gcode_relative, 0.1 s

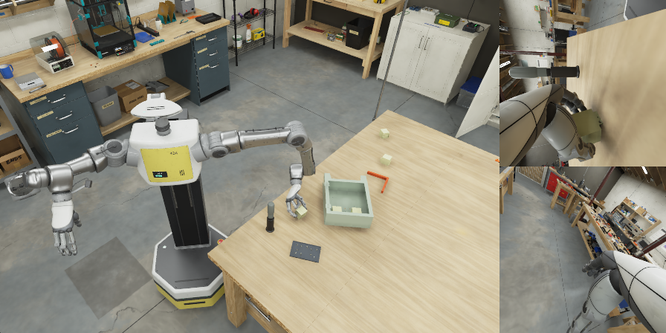R 576 -276 521, 0 0 -100, 100 0 0, 104, tips 9 -10 133, 25 112 135, 7 113 135, -11 113 131. L 144 662 31, 63 43 -65, -56 83 0, 60, tips 12 -13 134, 26 -89 135, 7 -89 135, -11 -43 70. Base. Camera 1391 279 1554, -73 6 -68, 10 100 -1

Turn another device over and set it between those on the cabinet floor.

T2 G91 G1 X-0.2 Y0.8 Z1.0 A0.0 B0.0 C0.0 S61.9
